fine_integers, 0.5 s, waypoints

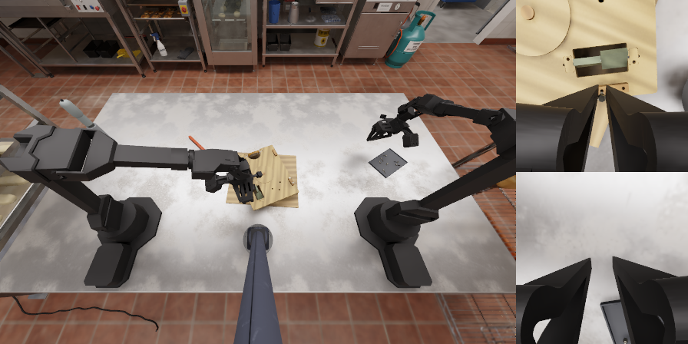R 409 -496 829, 8 26 -96, 29 -93 -23, 18. L 163 29 842, 5 -19 -98, -98 -22 -1, 6. Head 0 60. Camera -93 0 1412, 50 0 -87, 0 -100 0
40929,-49632,82870,-28558,-4124,-1680,1776,16253,2898,84194,23529,-18927,2422,610,6,10462

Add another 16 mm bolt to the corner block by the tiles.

34002,-61315,80529,-29859,-9681,-106,1777,16249,2905,84180,23527,-18934,2447,0,6,10462
